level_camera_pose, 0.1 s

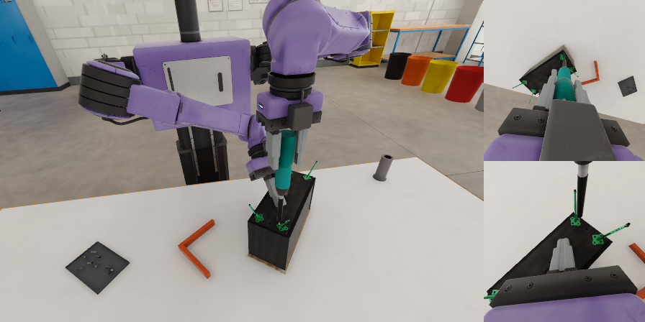R 82 407 409, 30 69 -66, -91 0 -41, 0. L 71 228 342, 0 100 -1, -95 0 -30, 36. Base. Camera 1334, -2 56 83, 100 4 0
R521602352530569434409500459000 L518557335500600499405500470036 B500500500

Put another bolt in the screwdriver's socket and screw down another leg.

R520602352530570435409500459000 L518557336500600499405500470000
